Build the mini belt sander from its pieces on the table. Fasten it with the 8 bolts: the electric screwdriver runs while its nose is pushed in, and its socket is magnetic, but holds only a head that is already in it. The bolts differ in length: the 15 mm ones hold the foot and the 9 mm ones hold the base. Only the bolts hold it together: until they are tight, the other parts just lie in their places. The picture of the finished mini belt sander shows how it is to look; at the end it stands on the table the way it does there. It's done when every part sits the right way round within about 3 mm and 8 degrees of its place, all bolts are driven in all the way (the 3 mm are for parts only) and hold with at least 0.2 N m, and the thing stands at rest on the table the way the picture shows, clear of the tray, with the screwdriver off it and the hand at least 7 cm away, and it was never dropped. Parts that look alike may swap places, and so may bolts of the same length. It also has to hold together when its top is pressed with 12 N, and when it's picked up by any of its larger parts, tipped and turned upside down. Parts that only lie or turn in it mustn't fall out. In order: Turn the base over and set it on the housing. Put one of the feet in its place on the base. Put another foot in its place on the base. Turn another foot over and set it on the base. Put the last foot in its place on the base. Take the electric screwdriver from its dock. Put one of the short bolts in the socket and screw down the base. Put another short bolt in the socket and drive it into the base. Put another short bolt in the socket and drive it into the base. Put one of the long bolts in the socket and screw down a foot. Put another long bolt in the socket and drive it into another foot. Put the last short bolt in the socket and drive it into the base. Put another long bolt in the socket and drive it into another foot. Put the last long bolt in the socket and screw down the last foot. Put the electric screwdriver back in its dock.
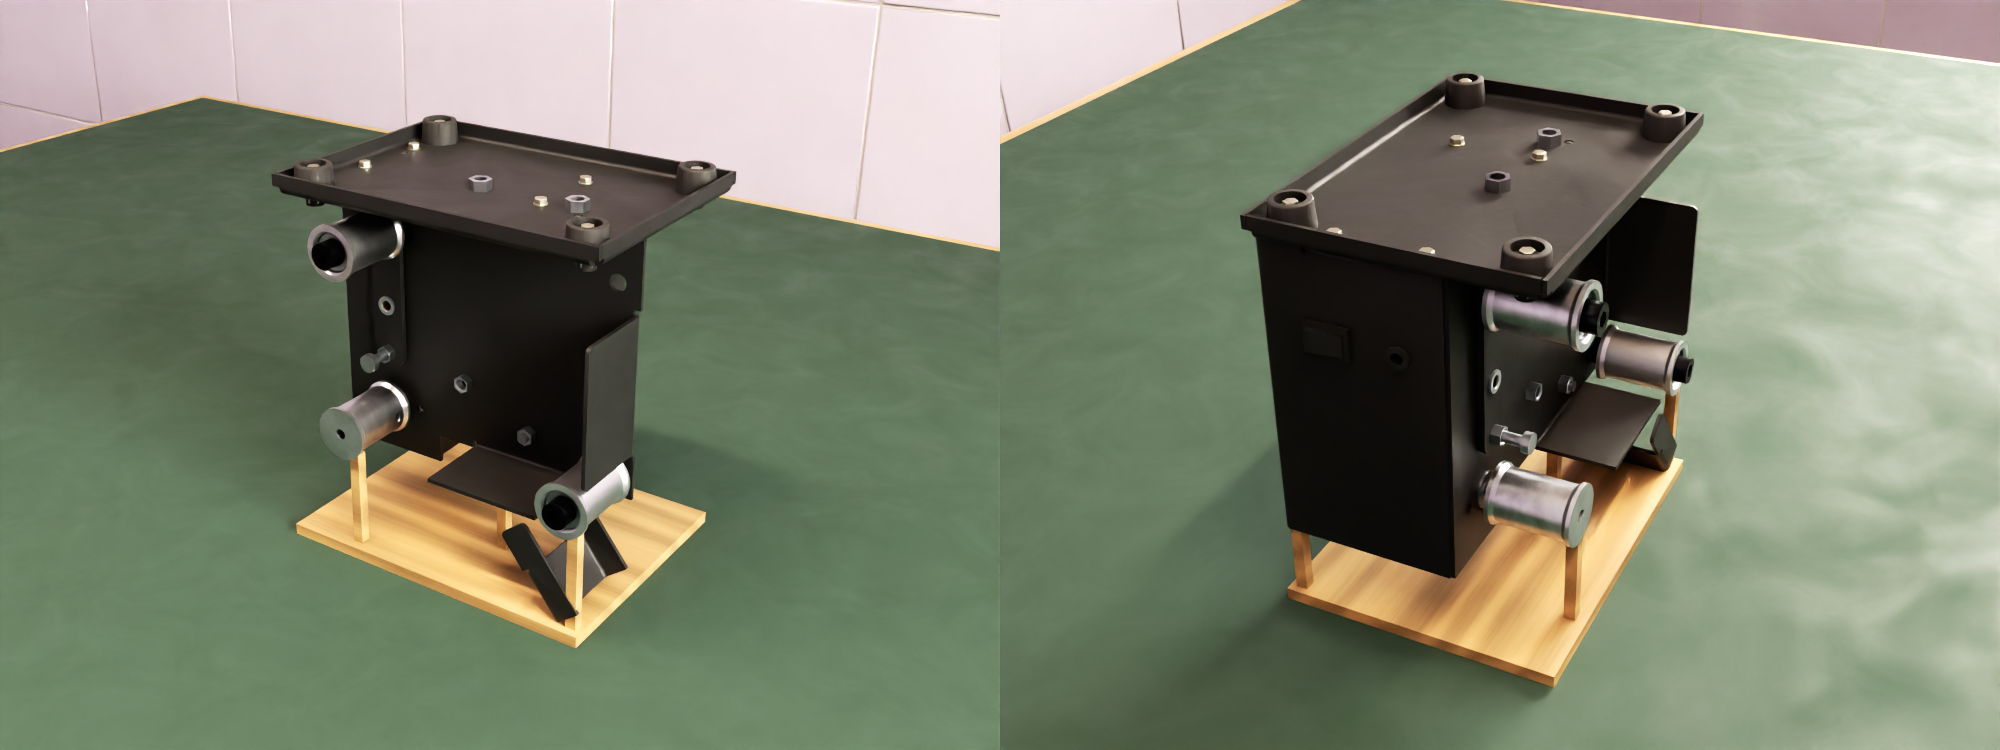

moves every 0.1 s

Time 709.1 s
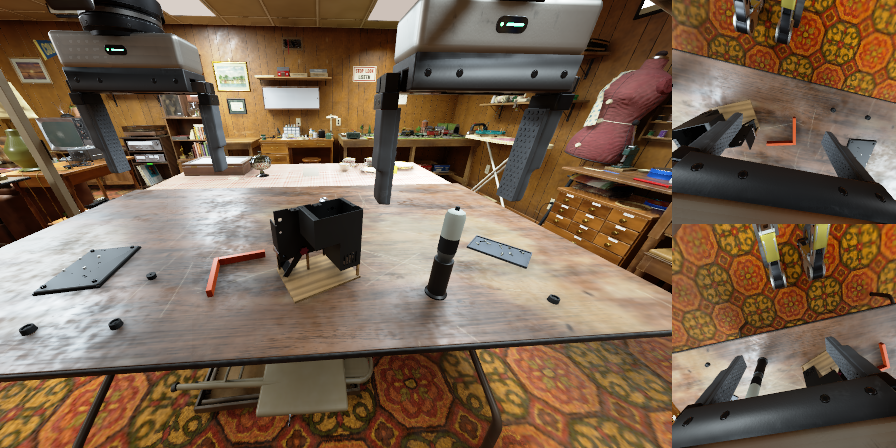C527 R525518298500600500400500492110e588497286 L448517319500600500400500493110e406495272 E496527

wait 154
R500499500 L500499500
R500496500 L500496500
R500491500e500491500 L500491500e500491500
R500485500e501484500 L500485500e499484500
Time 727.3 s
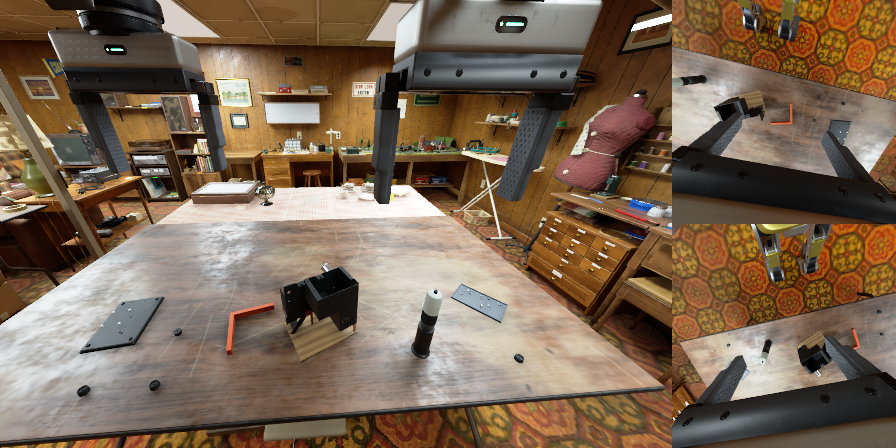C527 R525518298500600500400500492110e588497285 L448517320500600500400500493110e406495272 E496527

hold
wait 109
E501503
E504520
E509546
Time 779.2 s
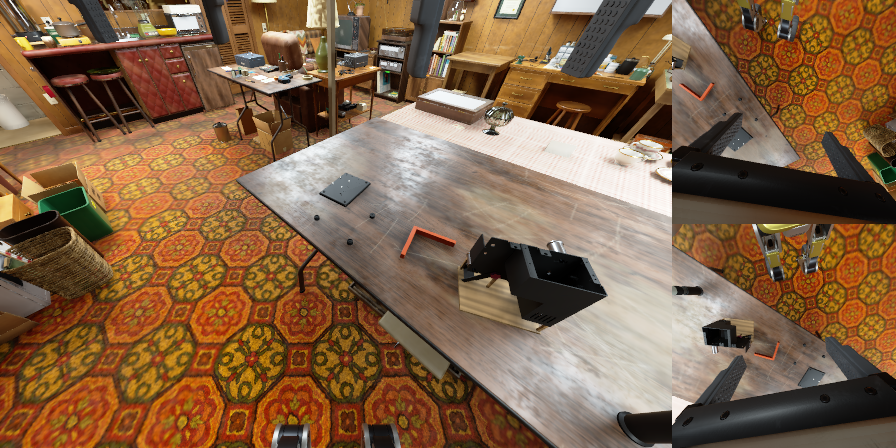C546 R530511299500600500400500499110e591490280 L454509325499600500400499499110e409486278 E500546

L500501502 B531500500
L500499498 B515500500
R501498495 L502498497500501499500 B504500496
R504498495501501500500 L505499498 B501500487
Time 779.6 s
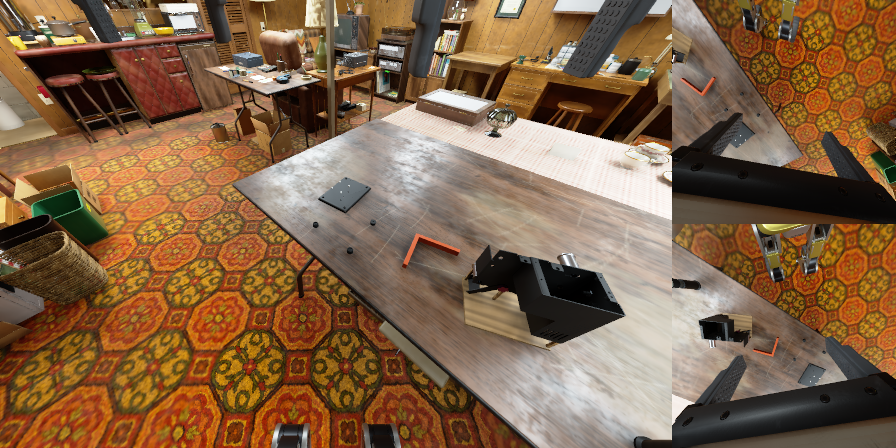C546 R530511299500600500400500499110e592490283 L454509326500600500400500500110e410487280 E500546

R508500497501503500500e508498493 L510500503500503500500 B504500476
R511501498500504500500 L516501508500504501500 B508500466
R512500496499504500500 L518500508500504500500 B512499456
R512500495500504500500e511500490 L517500506501504500500 B514499448
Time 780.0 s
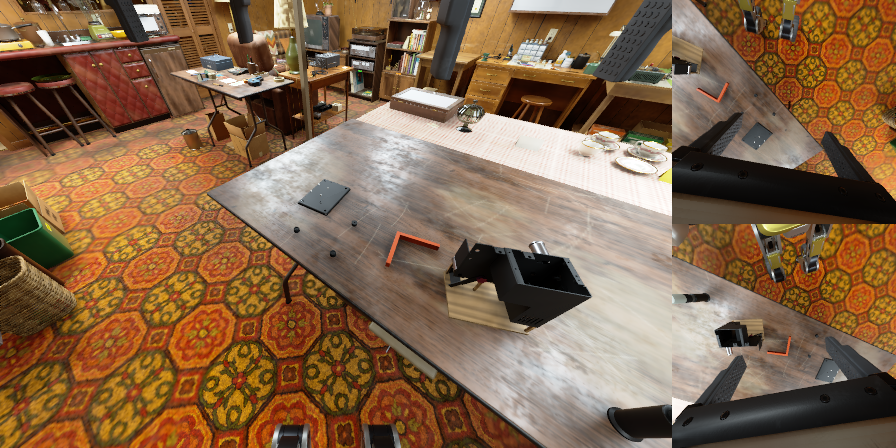C546 R535511297500600500400500505110e594490281 L461509328500600500400500505110e413486281 E500546

R511500495500504500500 L516500505501504500500 B516499440
R510500495500504500500 L514500504500504500500 B517499434
R509500496500504500500 L512500504500504500500 B518499429
R507500497e507499493 L510501504500503500500 B519499425
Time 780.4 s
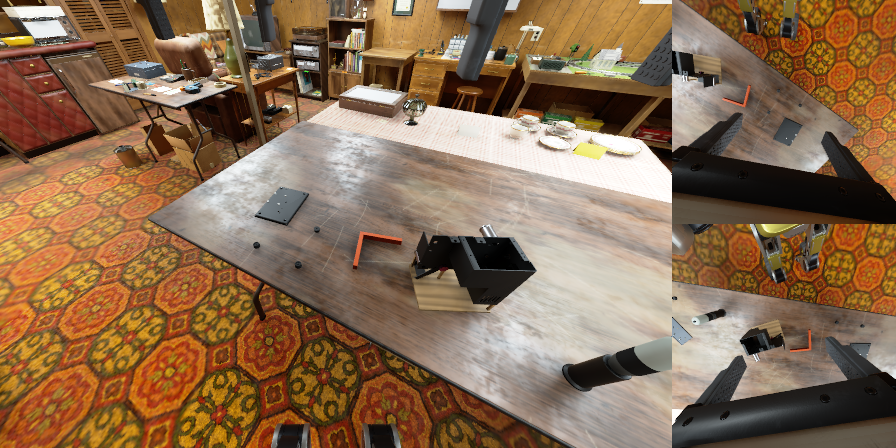C546 R539511295500600500401500511110e598490278 L467509330500600500401500511110e418486282 E500546

R506500496500502500500 L509500502500502500500 B520499421
R505500497500502500500 L507500502500502500500 B520499420
L505500501 B520498420
R501499499 B520498422
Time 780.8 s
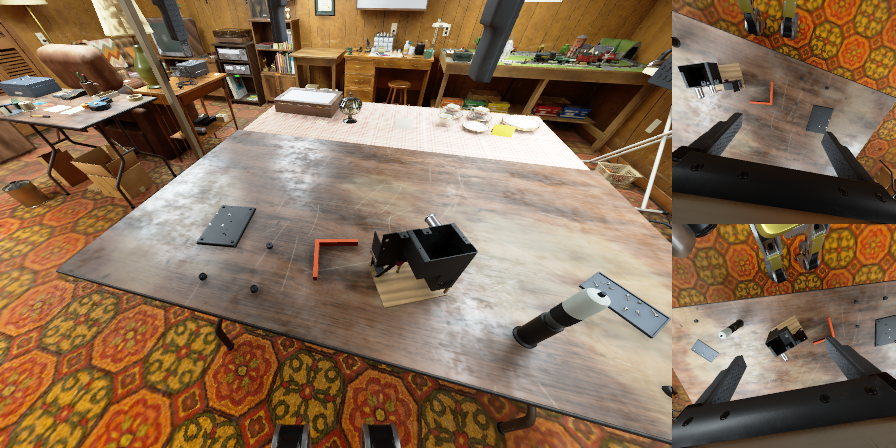C546 R540511294500600500401500513110e599490277 L469509331500600500401500514110e420486283 E500546

R500500500 B520499424
R498500501 L497500499500499500500 B518499428
R496500502500499500500 L494500498500498500500 B517499434
R495500502500498500500 L492499497500498500500 B515499441
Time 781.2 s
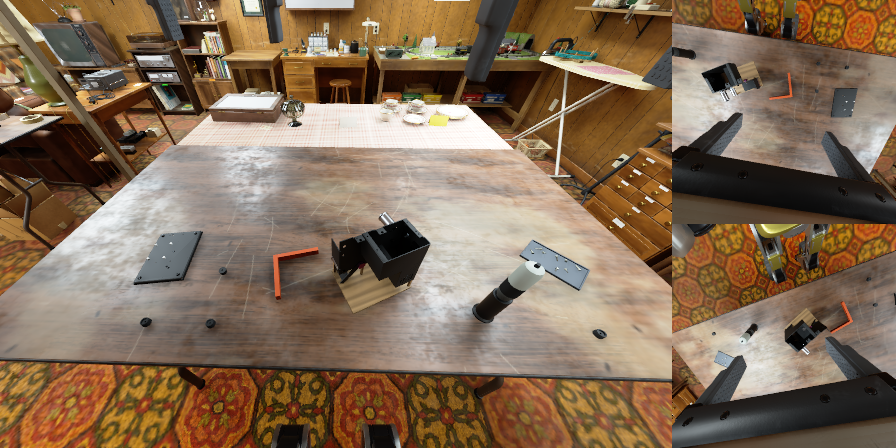C546 R539511294500600500401500512110e599490277 L468509330500600499401500512110e420486284 E500546

R493500503500497500500 L490499497501498500500 B513499448
R492500504500496500500 L488500496501497500500 B511499457
R491500504500496500500 L486500495500496500500 B509500466
R489500505500496500500 L484500495500496500500 B506500476
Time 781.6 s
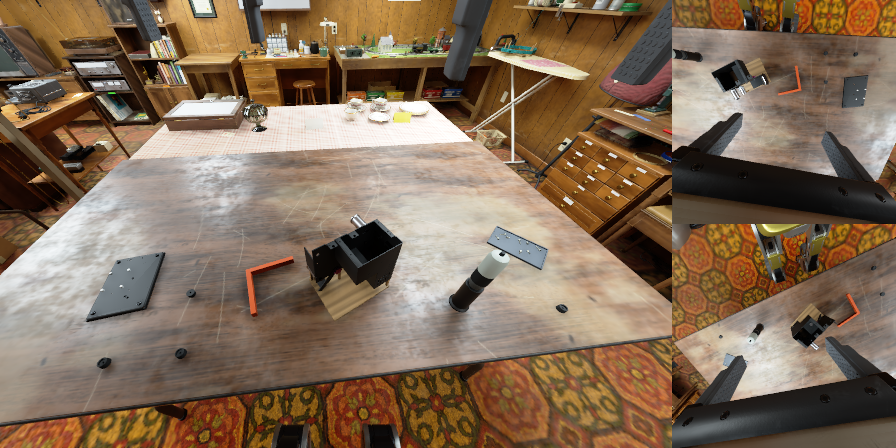C546 R536511296500600500400500506110e597489278 L462509329499600500400499507110e416486283 E500546

R487499505500496500500 L483500494500496500500 B503500486
R487500504500496500500e488501510 L483500493500495500500
R489500504500496500500 L484500493500496500500
R492500504500497500500 L488500496500497500500
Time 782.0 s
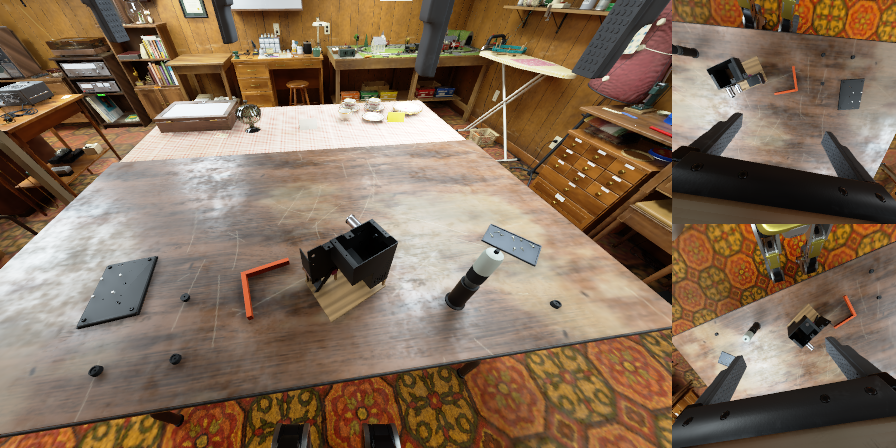C546 R531510298500600500400500501110e593489281 L456509326499600500400499501110e411487282 E500546

R496500502 L494500498
R499500501500499500500 L498500499
hold
hold
hold
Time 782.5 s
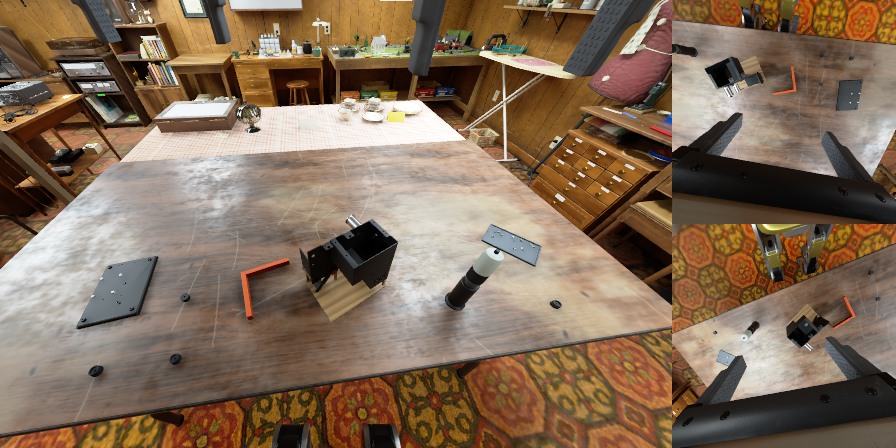C546 R530510299500600500400500499110e592489282 L454509326499600500400499500110e409487281 E500546

hold
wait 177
L497504500500499500500
L493510501500497499500e490502495
L485520502501494497500e481503488
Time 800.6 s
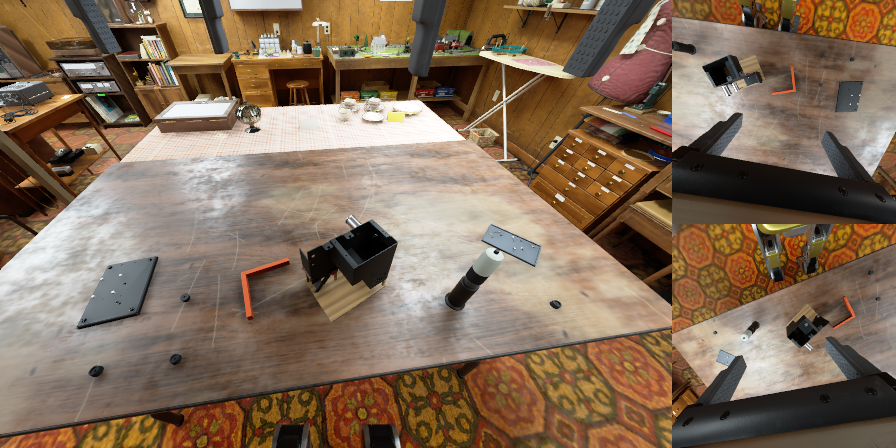C546 R530511299500600500400500499110e592489282 L452512326500600501400500497110e407488280 E500546

L478529502501491496500e474506483
L472537503501488495500
L469540504501486495460e468521484
L467542504501484495460
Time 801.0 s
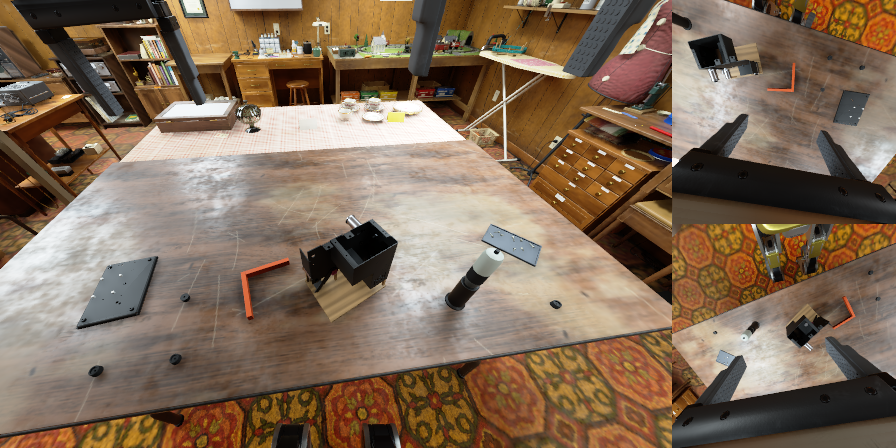C546 R530510299500600500400500499110e592489282 L440528327507600503403507478080e395494273 E500546

L467542503500482495472
L466542503499481496500
L466541503499481497500
L465540501498481497500
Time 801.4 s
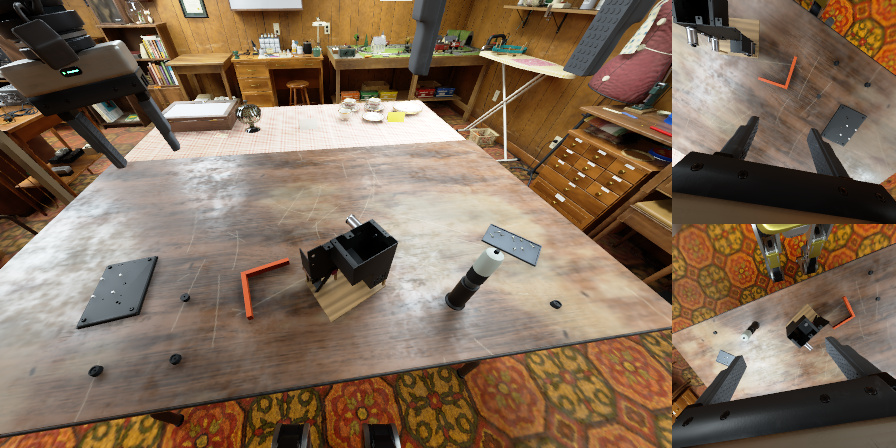C546 R530510299500600500400500499110e592489282 L425547328512599505413513452068e384505266 E500546

L464539501497480498500e485518484
L463539501496480499500
L463538501496480500500
L462539500495479501500
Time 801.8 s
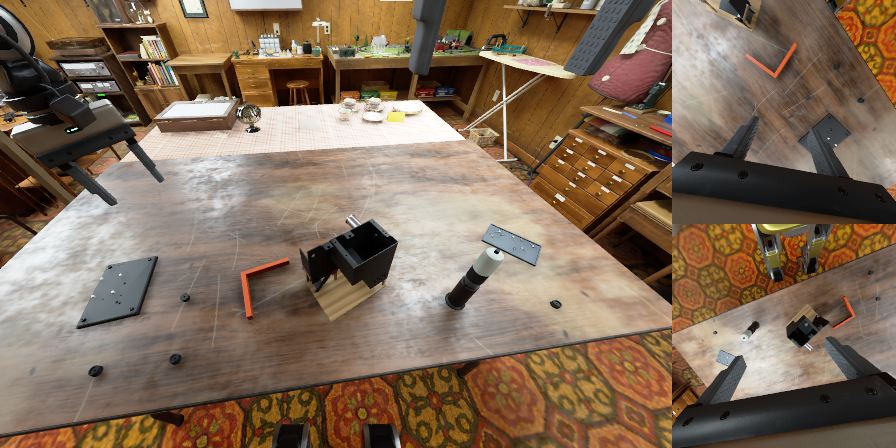C546 R530510299500600500400500499110e592489282 L409564329512599502432510427068e378513260 E500546

L461538499495479501500
L461537499495480501500
L460537498495480502500
L460537497495480502500
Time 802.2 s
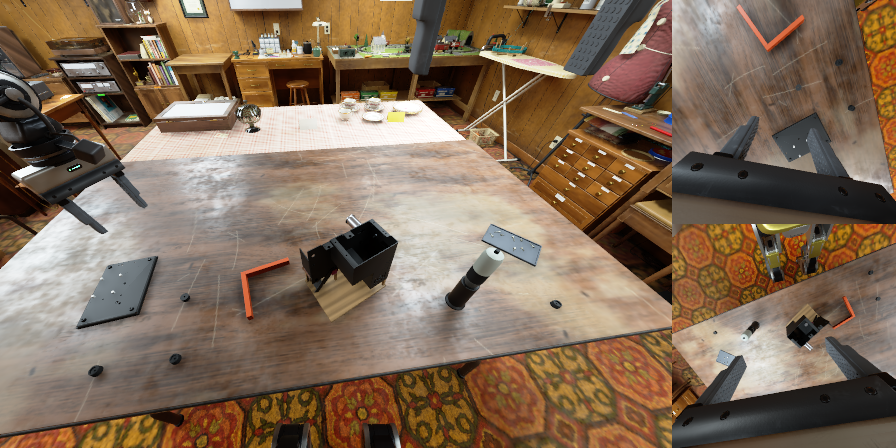C546 R530510299500600500400500499110e592489282 L392580328511599498458502409068e376519258 E500546

L459537496495480503500
L460537496495481503500
L460537495496481503500
L460537495498480504500
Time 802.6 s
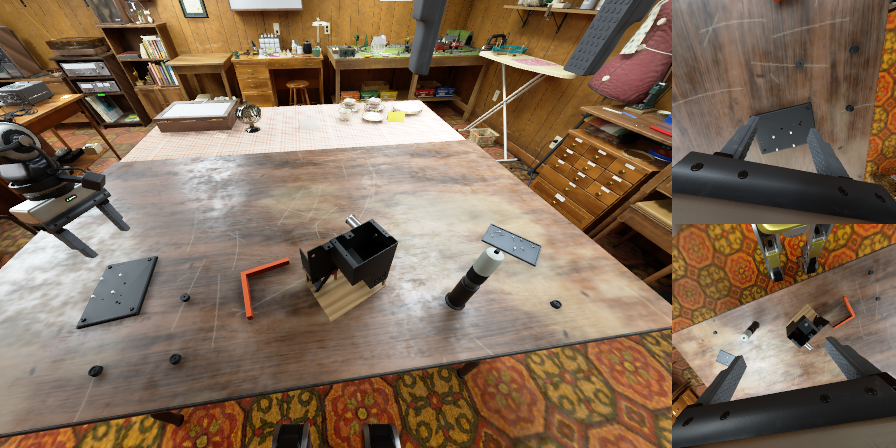C546 R530510299500600500400500499110e592489282 L375596326508599493486495401068e376524259 E500546

L460537494499480504500
L462539495500481504500
L465540496502481505500
L472540497503482505500
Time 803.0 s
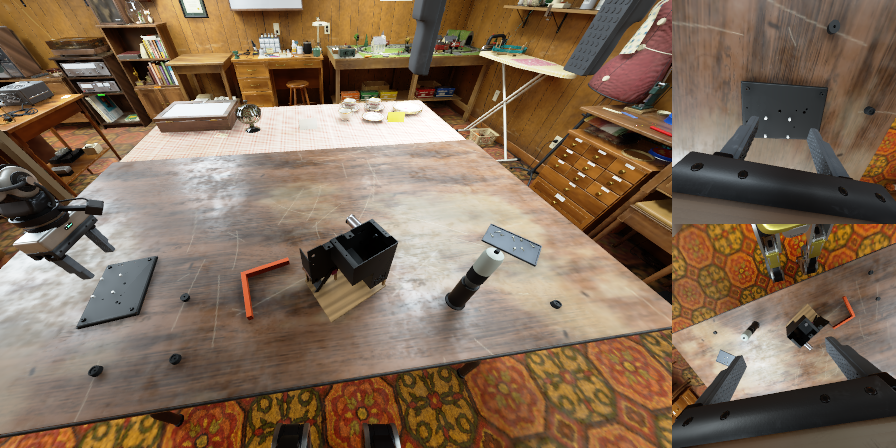C546 R530510299500600500400500499110e592489282 L360611324504600495512495401068e377530262 E500546

L481537498504485504500
L490528499503491503500
L498517500502496502500
L501508501
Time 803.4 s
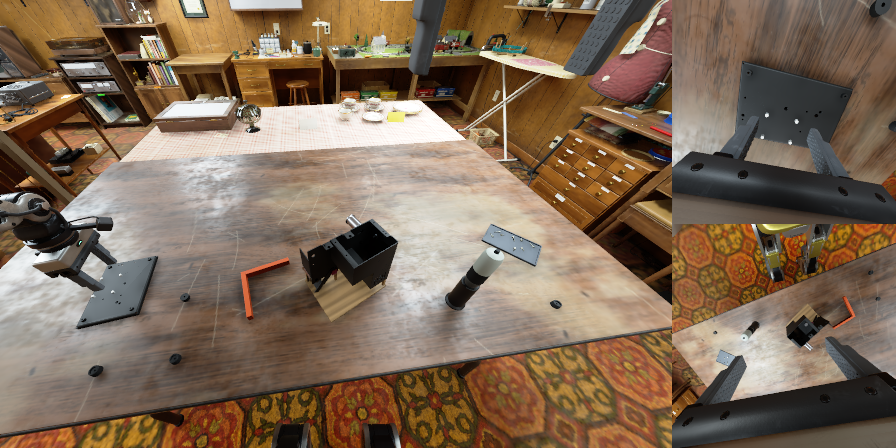C546 R530510299500600500400500499110e592489282 L355624323500600499528499404068e378535264 E500546

hold
hold
hold
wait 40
L499505500
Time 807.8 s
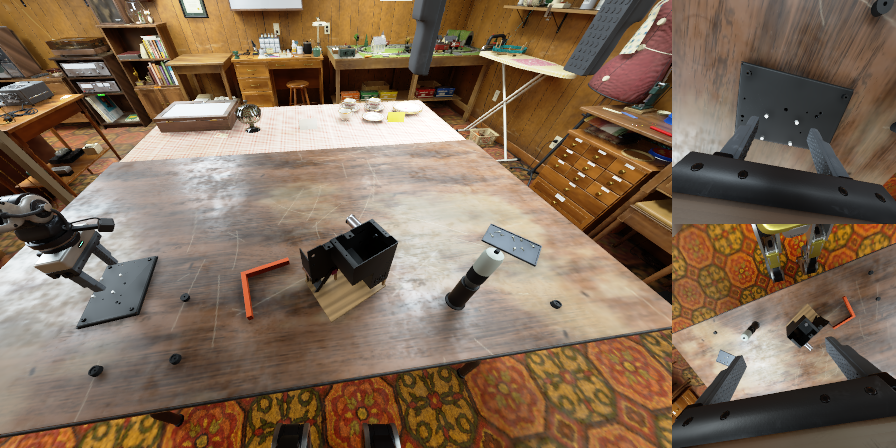C546 R530510299500600500400500499110e592489282 L355624323500600500528500404068e378535264 E500546

L498510500
L497515501
L497517501
L498515501
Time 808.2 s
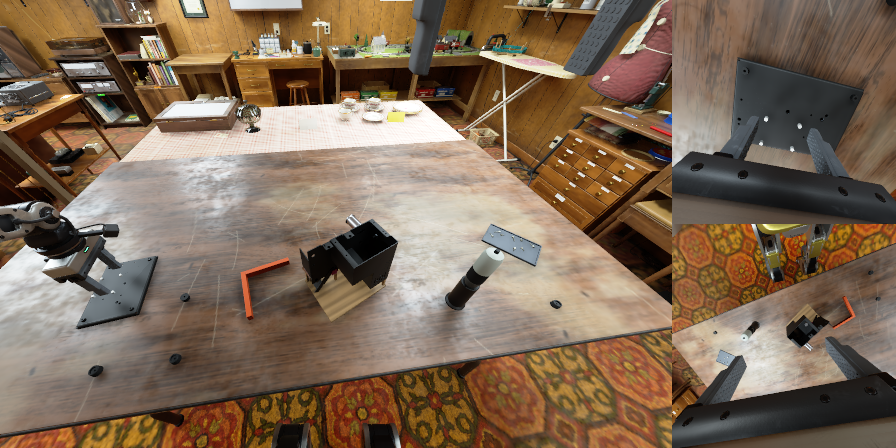C546 R530510299500600500400500499110e592489282 L354630323500600499528499404068e380539267 E500546

L499511500
L500509500
L500507500
L500505500
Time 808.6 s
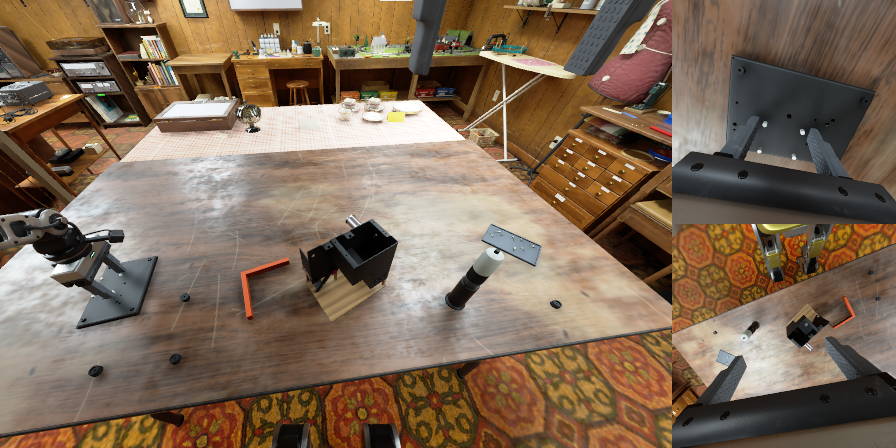C546 R530510299500600500400500499110e592489282 L354634323500600499528499404068e381541269 E500546

hold
hold
hold
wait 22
L500500500500501500460
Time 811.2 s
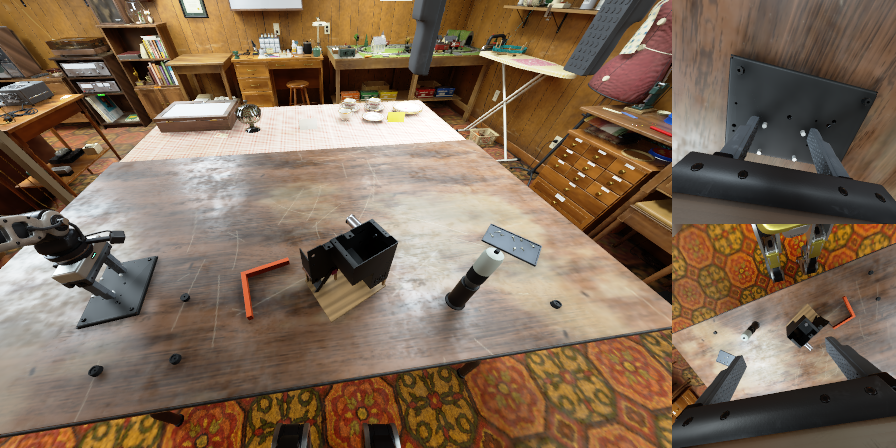C546 R530510299500600500400500499110e592489282 L354635323500600500528500404068e381542269 E500546

L500500500500501500460
L500500500500500500460
L500500500500500500490
L500500500500500500490
L500500500500500500490
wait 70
R498502501500500501500 L500498500
R495505502501500503500e504501498 L500492500
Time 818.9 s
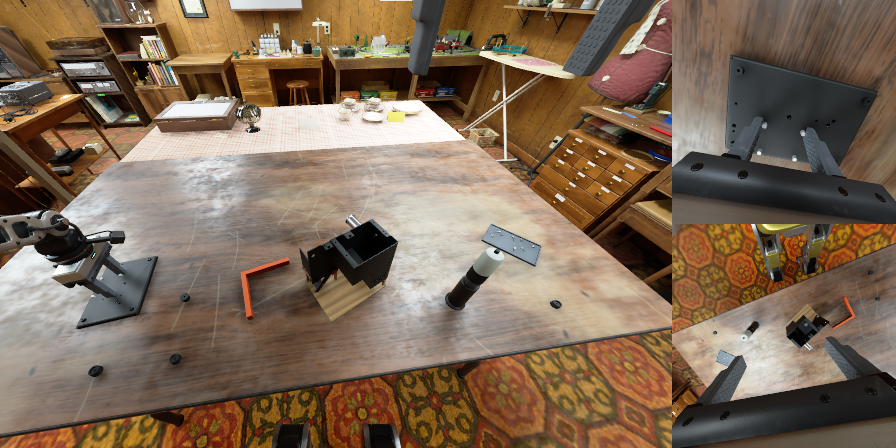C546 R530510299499600500400499499110e592489282 L354635323500600500527500404057e381542269 E500546

R491510503501499508500e510502495 L500483500
R485517504502499515500 L500472500
R479523507503499522464 L503464499500499498500
R473525509503498528500e526531499 L509460499501497496500
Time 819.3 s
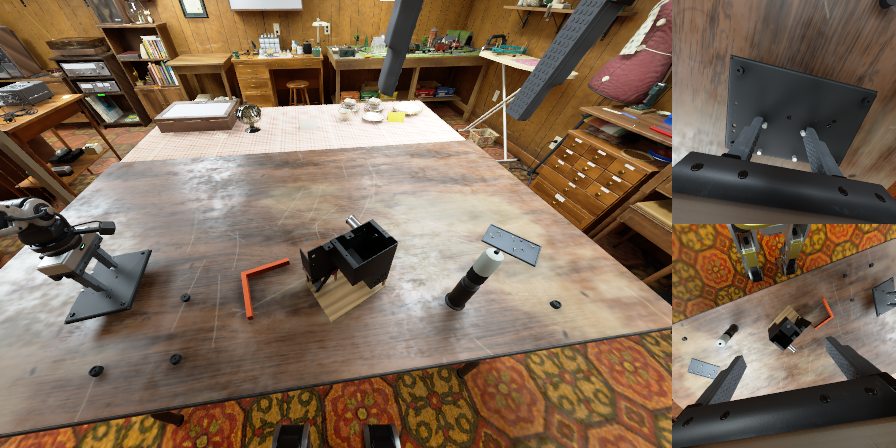C546 R523518301479598503402479497106e598494281 L354625323501600500528499404057e378536264 E500546

R471524510503496531500 L518460497501496494500
R470523509502496533500 L529461493499494491500e491483478
R470523509500496533500 L538464490497493489500
R471523508499496533500 L543466490495493488500
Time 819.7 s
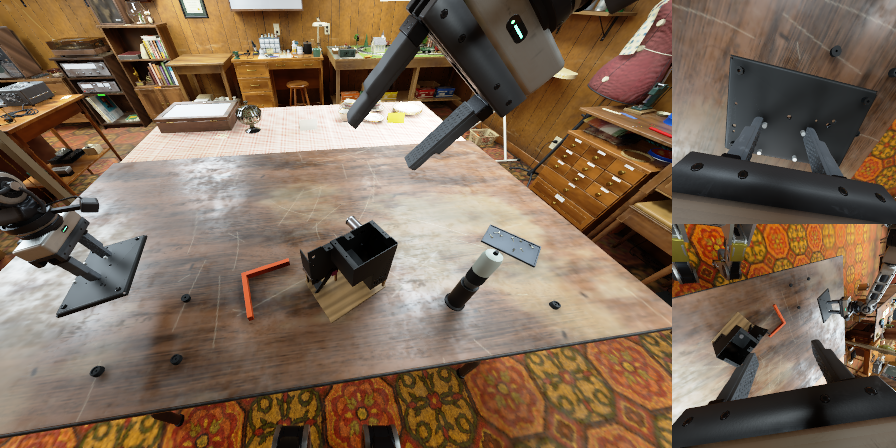C546 R510529305436577502423437492074e609512281 L366609321512599499535495407057e374530255 E500546

R471523508498496533500 L546469489492492487500
R471522508497497534500 L549470490490492485500
R472522509496499534500 L549471489488492485500
R472521508496501533500 L549470489486491484500
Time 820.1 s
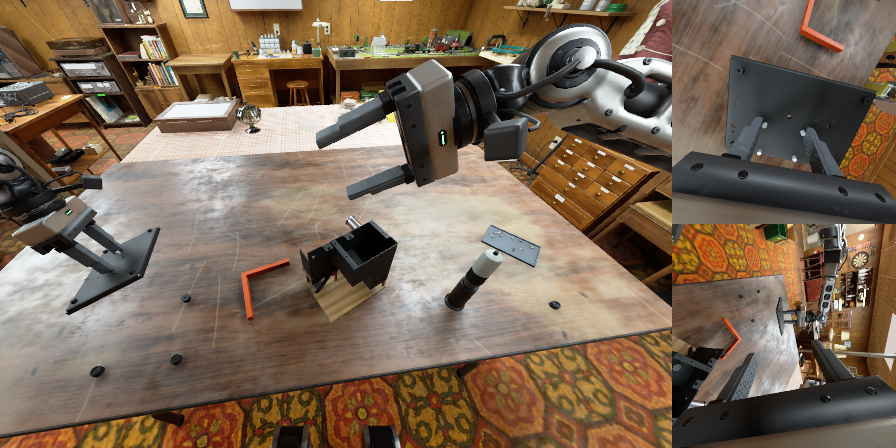C546 R498538308407538496463407493074e612534280 L386596316532594489543475413057e373528252 E500546

R472518507496503530500 L550470490484491483500e503494509
R472512506496504524500 L551470490483491482500
R475507503497504517500e482536505 L552470491482490481500
R481503501498502508500 L552471491481490481500e503499509
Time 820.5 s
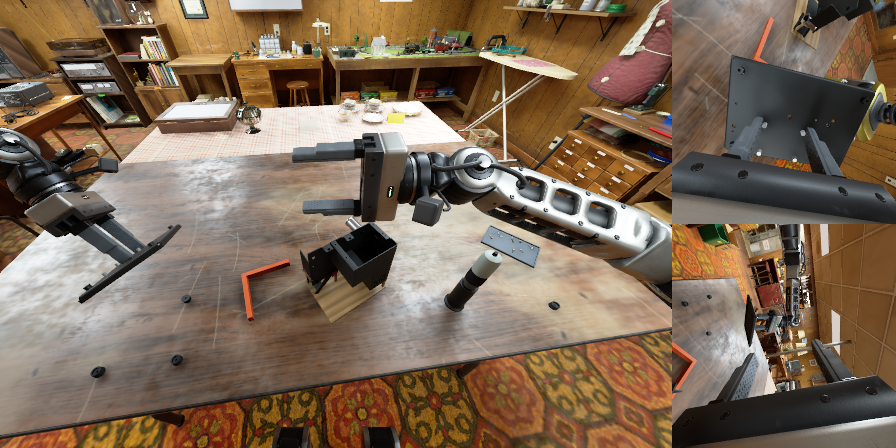C546 R486544311400502499498400499074e605555281 L407584311557578474544444430057e374527255 E500546

R488500500e492505507 L552470491481489480500
L552470492481488480500e502499504
R499501499500500500500 L550471492480488480500
L551468495481487479500
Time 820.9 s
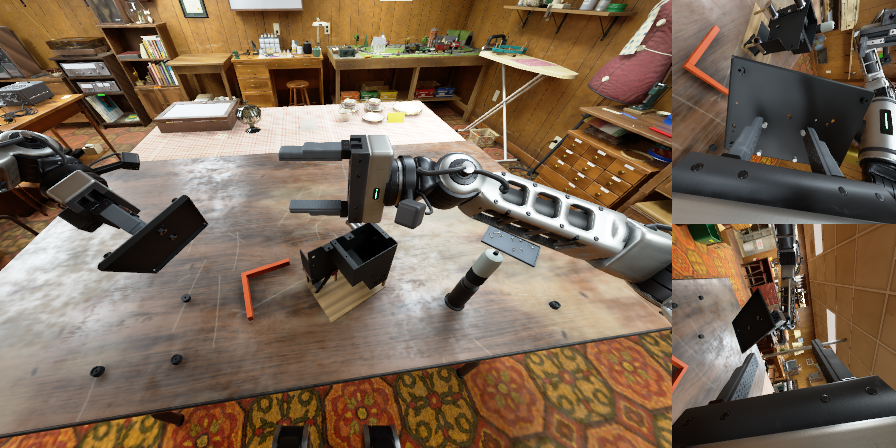C546 R483544311400500500500400500074e603557283 L429572308580550467534417456057e375527257 E500546

L551471494482486480500
L550470496483485481500
L549470497485484482500
L548472498487483483500
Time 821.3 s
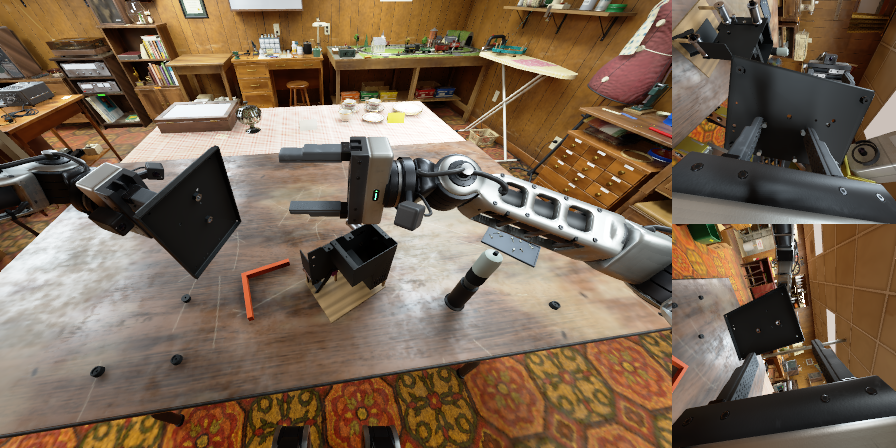C546 R483545311400500500500400500074e603557283 L451560306596519478515402485057e373529253 E500546

L546477499489483485500
L541484500491485489500
L533489501494489493500e501499502
Re501499502 L522495501497494496500
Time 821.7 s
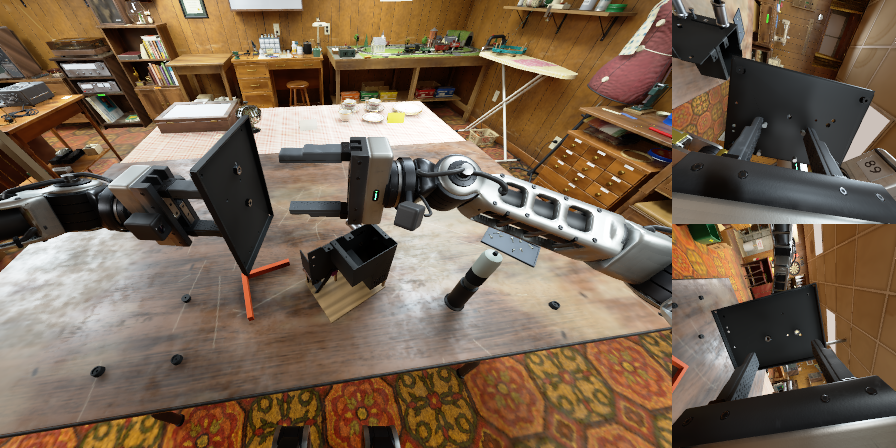C546 R483545311400500500500400500074e603557282 L467553305600502496502400498057e373531251 E500546

L513499501e502499506
L506500501500499499500
hold
hold
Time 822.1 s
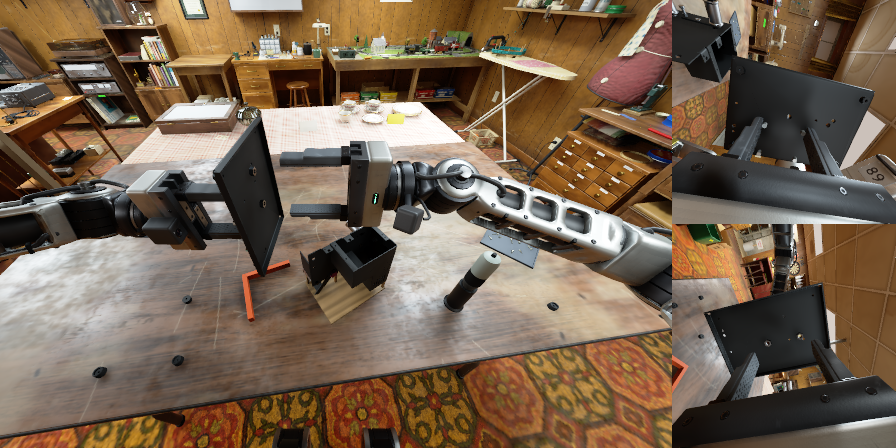C546 R483546311400500500500400500074e603557282 L472553306600500500500400500057e373532253 E500546

hold
hold
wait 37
R498500500
R493500499500502500500
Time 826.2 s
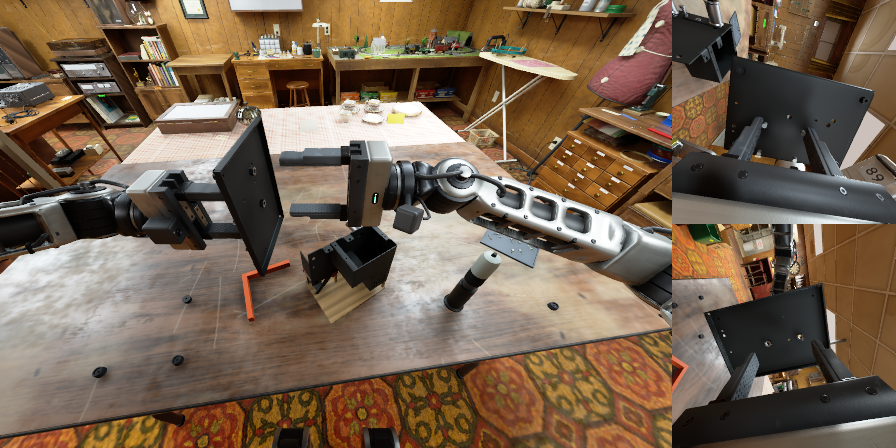C546 R483546311400500500500400500074e603557283 L472553306600500500500400500057e373532253 E500546

R487499499500503500500
R484499498500504499500
R485500498500504499500
R488500498
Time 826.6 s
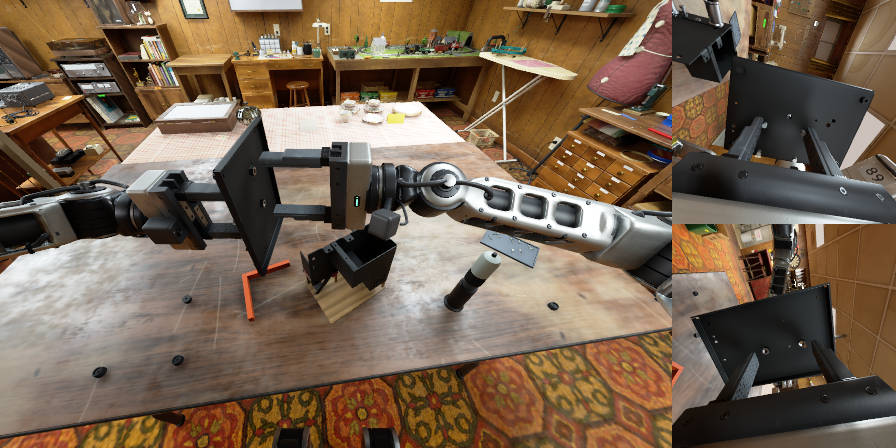C546 R477546310400501504499400500074e600552287 L472553306600500500500400500057e373532253 E500546

R491500499500501500500 L500499500
R493500501
R495500501
R497500500
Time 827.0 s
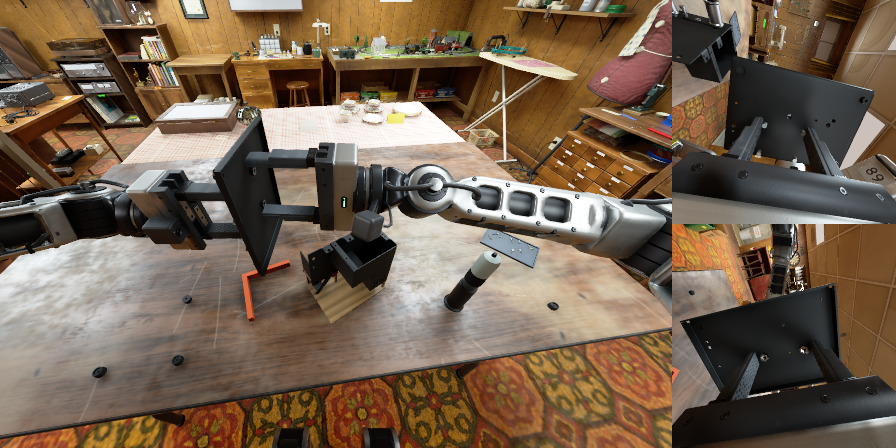C546 R473546310400501506499400500074e598550290 L472553306600500500500400500057e373532253 E500546

R499500500500500500460
R500500500500500500460
R500500500500500500460
R500500500500500500490
R500500500500500500490
R500500500500500500490
hold
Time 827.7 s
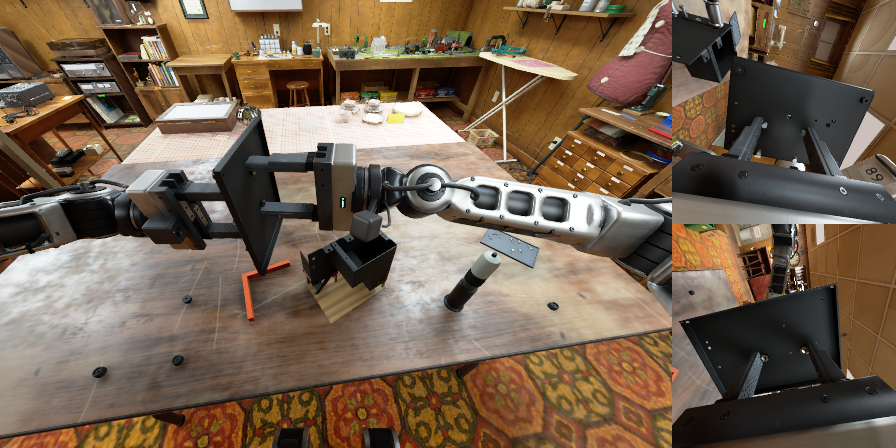C546 R473546310400501506499400500064e597550290 L472553306600500500500400500057e373532253 E500546

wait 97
L500500500500500500514
L500500500500500500512
hold
hold
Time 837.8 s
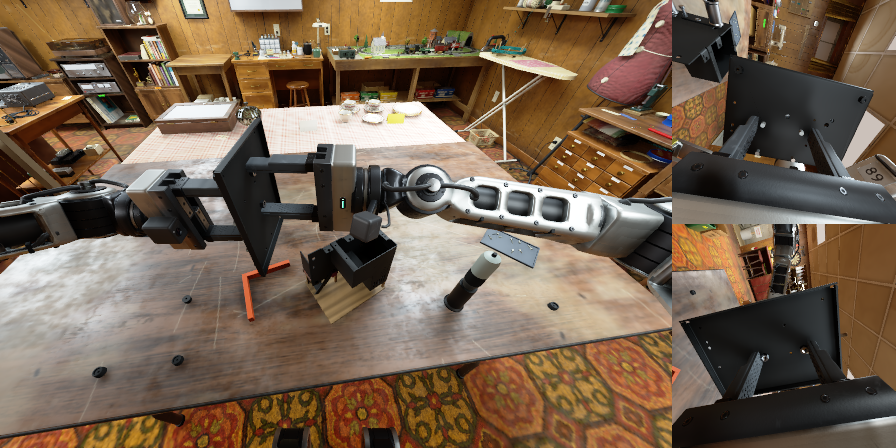C546 R473546310400501506499400500064e597549290 L472553306600500500500400500069e373532253 E500546

hold
R504498499 L496500500
R510498499 L490500500
R516500501502498497500 L482500500501500500500
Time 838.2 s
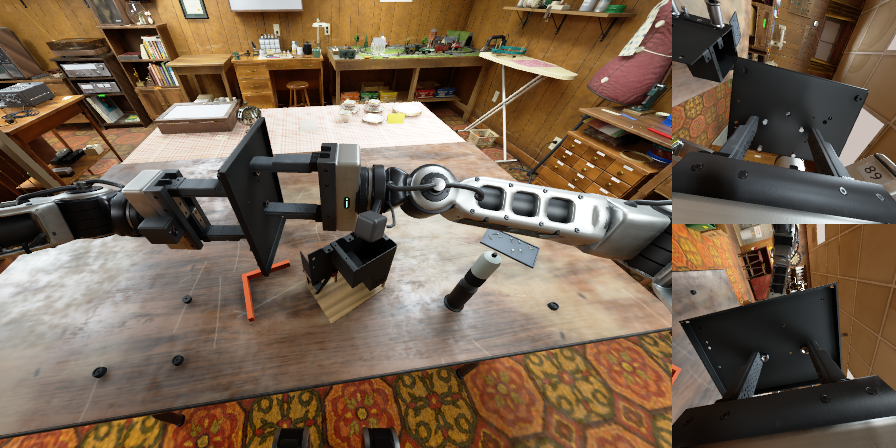C546 R475546310400501506499400500064e599550289 L470553306600500500500400500069e373532251 E500546

R520503504505495491500 L474501499501502500500
R514509511508492483500 L468507498505507503500
R503514519510490475500 L465516496511514506464
R497517523510489470500e476456525 L463527495515517509500
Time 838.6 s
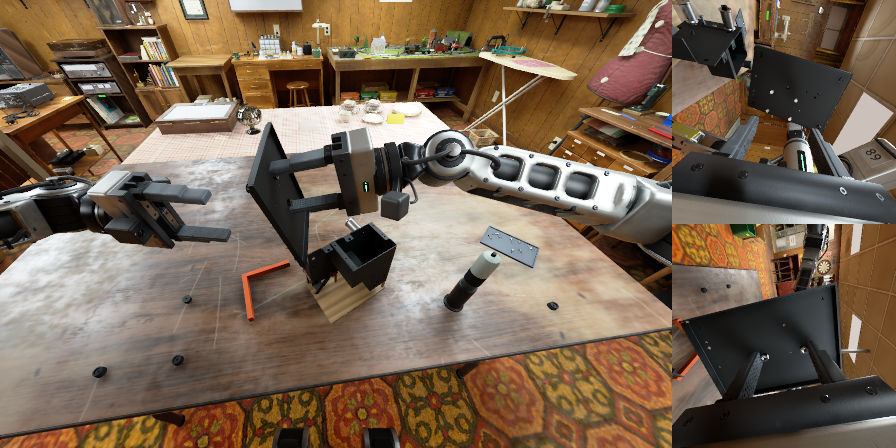C546 R480550315404526496475404487064e599542291 L456556305599505490504400491061e372532249 E500546

R498517523509490469500 L463537495518517510500
R501517520509491469500 L464541493519514511500
R502518519508491469500 L464543492517510513500
R503516518508491469500 L463541491516506514500
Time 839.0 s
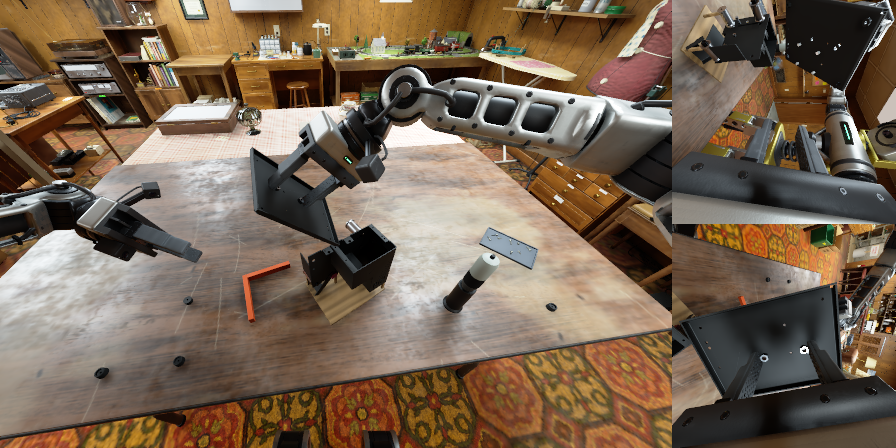C546 R480560324428568489437429469064e585526300 L440575302593526474516408464033e373533252 E500546

R504516518508492468500e453465511 L462539489514502514500
R504517518509492468500 L462535486512498515500
R502518518509492468500 L461532484510495516500
R501519517508492470500 L460530481508494517500
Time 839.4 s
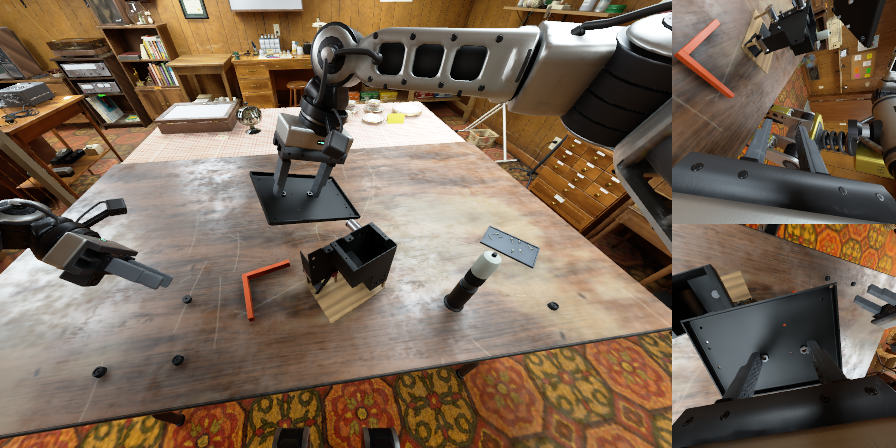C546 R481566332470595493417470453064e563513304 L424589297585550483536422449033e371532240 E500546

R501521515507493473500 L459530478507493517500
R501519510505495481500 L459528477505492518500e500500458
R501514504503497490500 L460527475503491519500
R502508501502498496500 L461526474502491520500
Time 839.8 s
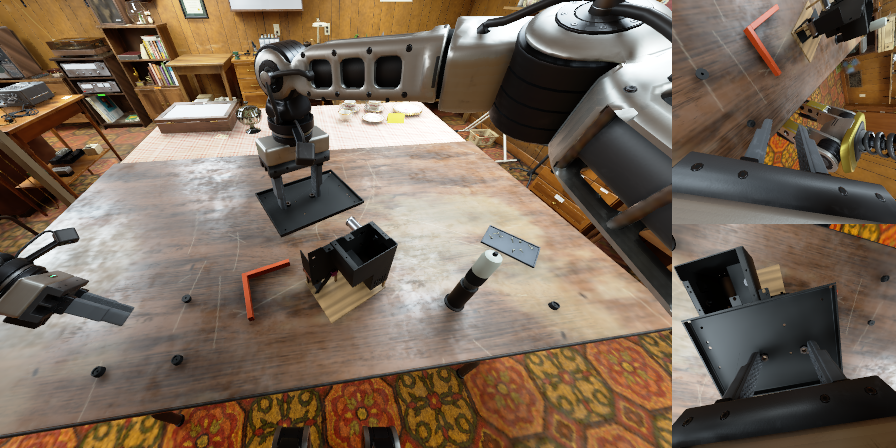C546 R482573336499600499416499445064e546512303 L406601286570572497561439450033e371531223 E500546

L460526473501491521500e506496465
R499500499500500500500e499496500 L459527472499491522500
L459527471498491523500e507494472
R500499500 L461528472497491525500
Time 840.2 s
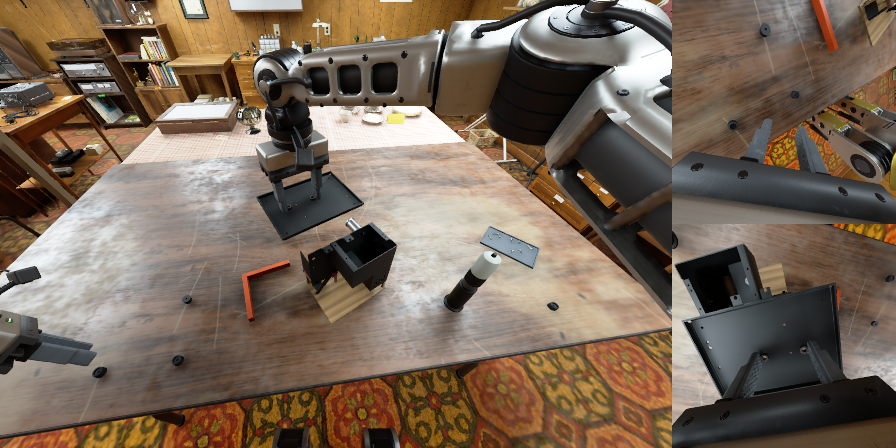C546 R482575336499600500417500445064e546512303 L391612276547588504581459458033e373529209 E500546

L463530474496491527500
L469528482495492526500
L479526491495493523500e496499512
L489520500497495516500
